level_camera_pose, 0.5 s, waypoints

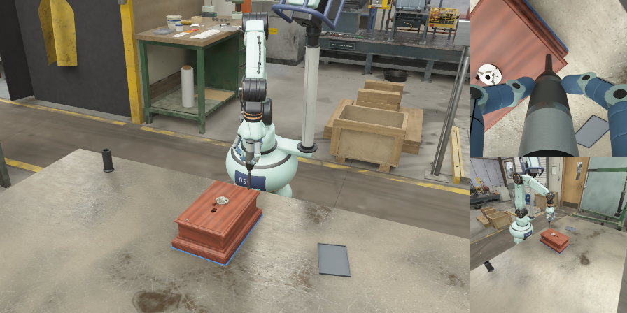R 64 668 1302, -1 100 3, 99 2 -14, 30, tips 0 -24 145, 21 10 145, -18 11 144. Base. Camera 907, 1 45 89, 100 -2 0
R516667575499600503599502486030t500500500i500500500m500500500 B500500500

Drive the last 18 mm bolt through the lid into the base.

R516669576498600503599502486015t500517492i475488486m520488488
